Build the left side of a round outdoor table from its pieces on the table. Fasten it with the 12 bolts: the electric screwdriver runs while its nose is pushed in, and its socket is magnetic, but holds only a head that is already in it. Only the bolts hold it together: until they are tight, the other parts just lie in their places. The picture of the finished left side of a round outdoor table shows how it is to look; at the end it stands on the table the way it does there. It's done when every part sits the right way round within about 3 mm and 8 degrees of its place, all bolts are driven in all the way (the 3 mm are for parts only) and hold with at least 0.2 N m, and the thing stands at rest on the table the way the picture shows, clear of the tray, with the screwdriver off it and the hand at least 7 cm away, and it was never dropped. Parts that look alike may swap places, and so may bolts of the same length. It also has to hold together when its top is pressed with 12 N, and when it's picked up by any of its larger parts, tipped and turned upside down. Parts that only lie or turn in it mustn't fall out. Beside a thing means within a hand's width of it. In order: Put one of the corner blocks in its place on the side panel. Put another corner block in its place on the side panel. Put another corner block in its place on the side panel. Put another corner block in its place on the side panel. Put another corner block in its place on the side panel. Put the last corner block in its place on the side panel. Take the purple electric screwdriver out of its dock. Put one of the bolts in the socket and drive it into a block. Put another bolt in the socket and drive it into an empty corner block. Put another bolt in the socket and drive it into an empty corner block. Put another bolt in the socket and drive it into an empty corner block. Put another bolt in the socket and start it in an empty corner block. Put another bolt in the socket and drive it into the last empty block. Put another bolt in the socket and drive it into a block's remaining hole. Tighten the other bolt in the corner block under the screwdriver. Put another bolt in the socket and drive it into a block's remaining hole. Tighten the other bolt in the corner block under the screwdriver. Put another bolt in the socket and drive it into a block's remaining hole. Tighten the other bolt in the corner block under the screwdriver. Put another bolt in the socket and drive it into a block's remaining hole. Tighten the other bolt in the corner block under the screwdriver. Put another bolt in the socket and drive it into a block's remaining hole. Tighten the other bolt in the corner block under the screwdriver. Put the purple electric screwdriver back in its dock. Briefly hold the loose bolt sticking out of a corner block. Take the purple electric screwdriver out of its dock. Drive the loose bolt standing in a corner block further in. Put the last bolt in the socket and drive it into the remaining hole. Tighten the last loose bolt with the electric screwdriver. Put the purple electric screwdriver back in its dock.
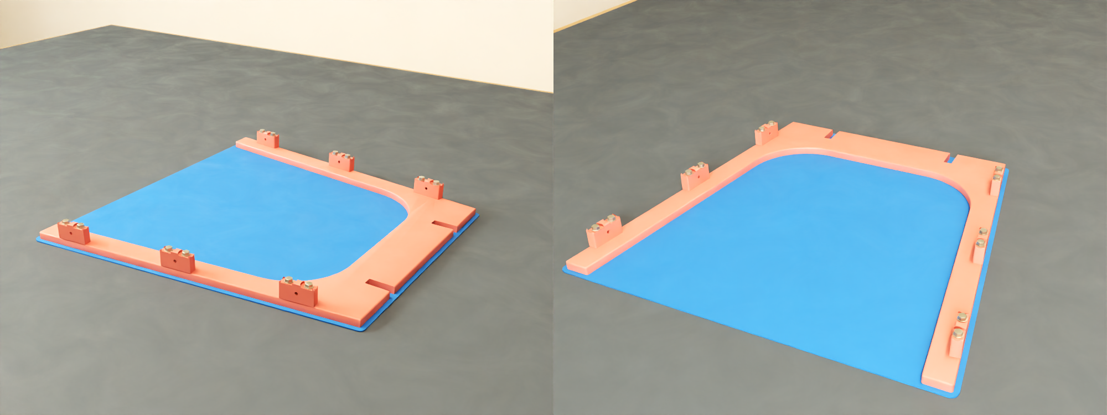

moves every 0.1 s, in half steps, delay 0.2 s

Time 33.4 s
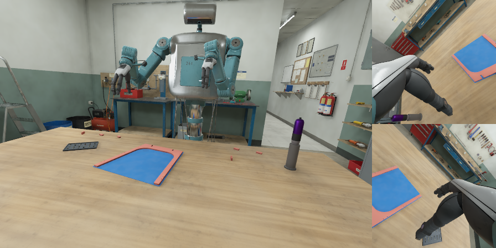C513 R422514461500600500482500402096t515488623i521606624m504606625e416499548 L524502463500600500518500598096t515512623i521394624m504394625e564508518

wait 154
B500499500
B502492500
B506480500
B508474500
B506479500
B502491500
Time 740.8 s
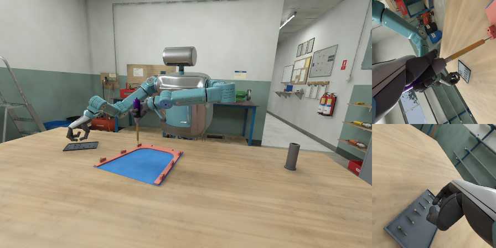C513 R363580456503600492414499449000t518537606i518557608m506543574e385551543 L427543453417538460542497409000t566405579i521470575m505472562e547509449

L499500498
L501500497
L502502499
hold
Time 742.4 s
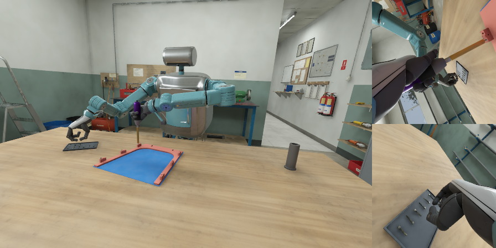C513 R363580456503600492414499449000t518537606i518557608m506543574e385551543 L428546453417538460542497409000t566405579i521470575m505472562e547512449

hold
L500500500
hold
hold
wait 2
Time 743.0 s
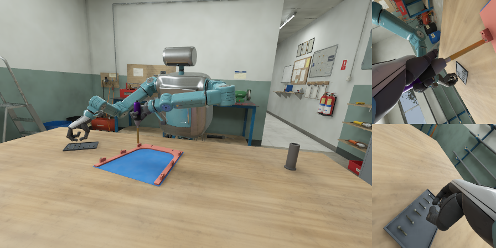C513 R363580456503600492414499449000t518537606i518557608m506543574e385551543 L427546453417538460542497409000t566405579i521470575m505472562e547512449

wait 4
L500504500
L500506500
L499508498
L499510498
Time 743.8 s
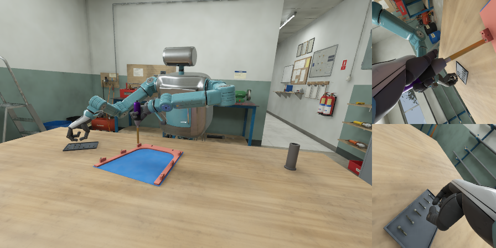C513 R363580456503600492414499449000t518537606i518557608m506543574e385551543 L427546453417538460542497409000t566404579i521470575m505472561e547512449

L497510499
L500510500
L501508502498500501500
hold
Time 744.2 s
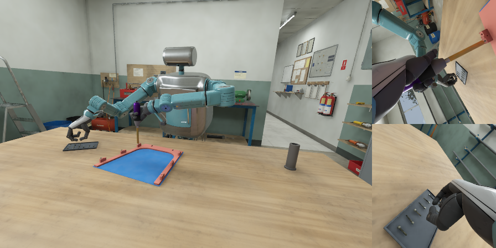C513 R363580456503600492414499449000t518537606i518557608m506543574e385551543 L427547453417539460542497409000t566404578i521470575m505472561e546513449

hold
L502508499
L501508497
hold
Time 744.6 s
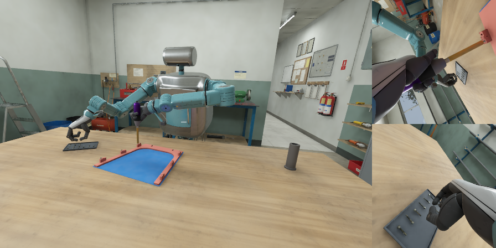C513 R363580456503600492414499449000t518537606i518557608m506543574e385551543 L427547453417539460542497409000t565404578i521470575m505472561e546512449

L499508498
hold
L498508501
hold
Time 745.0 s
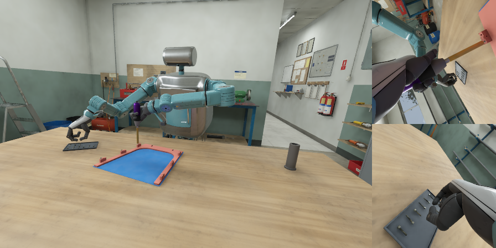C513 R363580456503600492414499449000t518537606i518557608m506543574e385551543 L427547453417539460542497410000t565404578i521470575m505472561e546513449

hold
L501508502
hold
L501508502
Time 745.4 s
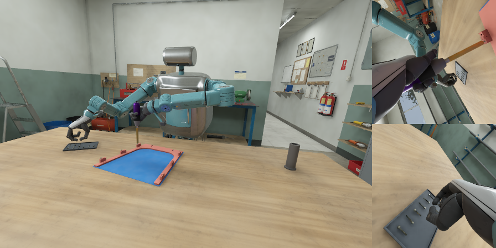C513 R363580456503600492414499449000t518537606i518557608m506543574e385551543 L427547453417539460542497409000t565404578i521470575m505472561e546513449

L503508501
L504506500
hold
hold
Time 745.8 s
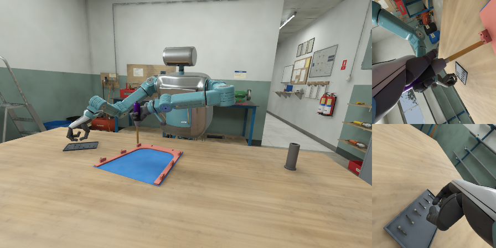C513 R363580456503600492414499449000t518537606i518557608m506543574e385551543 L427547454417539460542497409000t565404578i521470575m505472561e546512449

L502508499
hold
L501508497
hold
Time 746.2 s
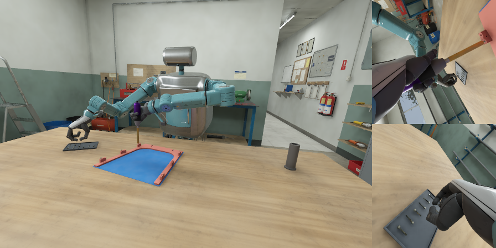C513 R363580456503600492414499449000t518537606i518557608m506543574e385551543 L428547453417539460542497409000t565404578i521470575m505472561e547513449

L500508500
hold
hold
hold
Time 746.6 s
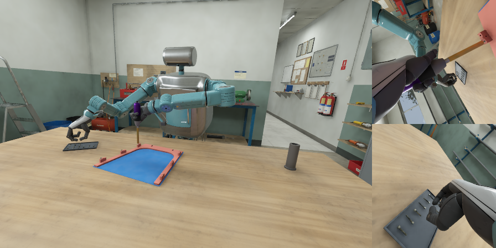C513 R363580456503600492414499449000t518537606i518557608m506543574e385551543 L428547453417539460542497409000t565404578i521470575m505472561e547513449

hold
hold
hold
hold
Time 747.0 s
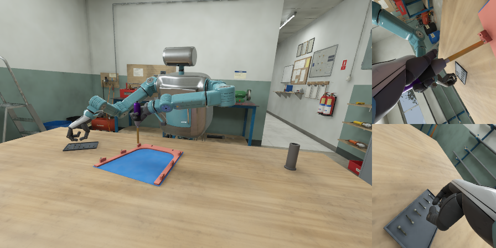C513 R363580456503600492414499449000t518537606i518557608m506543574e385551543 L428547453417539460542497409000t565404578i521470575m505472561e547513449

hold
hold
hold
hold
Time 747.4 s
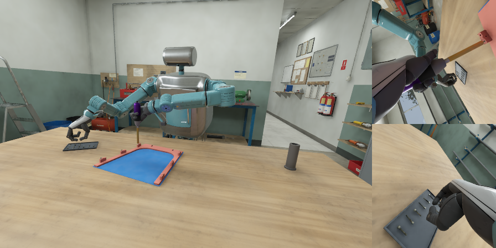C513 R363580456503600492414499449000t518537606i518557608m506543574e385551543 L428547453417538460542497409000t566404579i521470575m505473562e547513449

hold
hold
hold
L501508502
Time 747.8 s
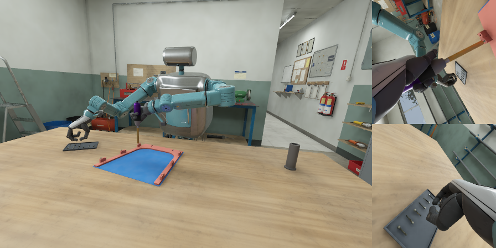C513 R363580456503600492414499449000t518537606i518557608m506543574e385551543 L428547453417538460542497409000t566404579i521470575m505473562e547513449

L502508504
L502508505
hold
L500508500
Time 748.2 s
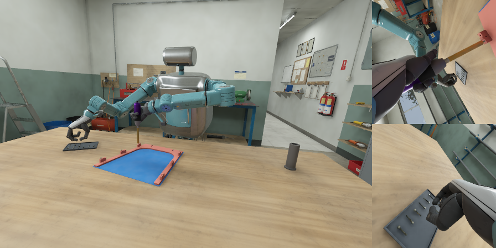C513 R363580456503600492414499449000t518537606i518557608m506543574e385551543 L428547454417539460542497409000t565404579i521470575m505473562e547512449

L499508498
L497508499
hold
L499508503
